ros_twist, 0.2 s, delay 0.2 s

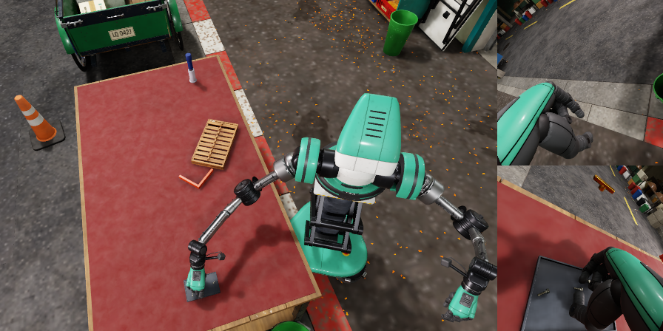R 585 -559 5, 4 0 -100, 99 13 3, 4, tips 17 33 107, 18 61 108, 6 43 74, -10 40 66, -22 39 60. L 541 350 262, 0 -1 -100, -96 26 0, 14, tips 15 -26 124, 15 -67 126, 6 -43 75, -10 -40 66, -21 -39 59. Base. Camera 950 -244 1579, -55 -13 -83, -21 98 -2

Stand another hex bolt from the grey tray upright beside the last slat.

right_twist: {linear: {x: -0.003, y: 0.002, z: -0.005}, angular: {x: 0.00, y: 0.00, z: 0.00}}
right_gripper: {position: 0.004}
right_thumb: {thumb_x: 0.000, thumb_y: 0.000, thumb_z: 0.000}
right_index: {index_x: 0.000, index_y: 0.000, index_z: 0.000}
right_middle: {middle_x: 0.000, middle_y: 0.000, middle_z: 0.000}
right_ring: {ring_x: 0.000, ring_y: 0.000, ring_z: 0.000}
right_little: {little_x: 0.000, little_y: 0.000, little_z: 0.000}
left_twist: {linear: {x: 0.000, y: 0.000, z: 0.000}, angular: {x: 0.00, y: 0.00, z: 0.00}}
left_gripper: {position: 0.014}
left_thumb: {thumb_x: 0.000, thumb_y: 0.000, thumb_z: 0.000}
left_index: {index_x: 0.000, index_y: 0.000, index_z: 0.000}
left_middle: {middle_x: 0.000, middle_y: 0.000, middle_z: 0.000}
left_ring: {ring_x: 0.000, ring_y: 0.000, ring_z: 0.000}
left_little: {little_x: 0.000, little_y: 0.000, little_z: 0.000}
cmd_vel: {linear: {x: 0.000, y: 0.000}, angular: {z: 0.00}}
